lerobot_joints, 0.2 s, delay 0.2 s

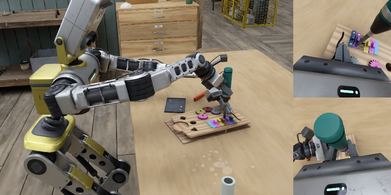R joints 104 12 -99 67 -101 52 -140, 658 15 162, 65 28 -71, 39 -92 0, 33. L joints 71 19 -58 52 -92 54 -37, 683 61 43, 45 -63 -63, -82 -57 0, 2. Torso joints 241. Base. Camera 447 -1137 691, -9 90 -43, 100 8 -4
{"right_j1.pos": 104.5, "right_j2.pos": 11.7, "right_j3.pos": -99.5, "right_j4.pos": 66.6, "right_j5.pos": -101.5, "right_j6.pos": 52.3, "right_j7.pos": -140.1, "right_grip.pos": 30, "left_j1.pos": 70.7, "left_j2.pos": 19.1, "left_j3.pos": -58.5, "left_j4.pos": 52.0, "left_j5.pos": -91.7, "left_j6.pos": 53.9, "left_j7.pos": -36.9, "left_grip.pos": 1, "t1.pos": 240.7, "forward.pos": 0.0, "left.pos": 0.0, "turn_left.pos": 0.0}

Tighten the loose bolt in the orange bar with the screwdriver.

{"right_j1.pos": 106.0, "right_j2.pos": 11.6, "right_j3.pos": -98.2, "right_j4.pos": 65.4, "right_j5.pos": -99.6, "right_j6.pos": 54.0, "right_j7.pos": -142.1, "right_grip.pos": 1, "left_j1.pos": 70.7, "left_j2.pos": 18.9, "left_j3.pos": -58.7, "left_j4.pos": 51.7, "left_j5.pos": -91.9, "left_j6.pos": 53.9, "left_j7.pos": -36.9, "left_grip.pos": 0, "t1.pos": 240.8, "forward.pos": 0.0, "left.pos": 0.0, "turn_left.pos": 0.0}
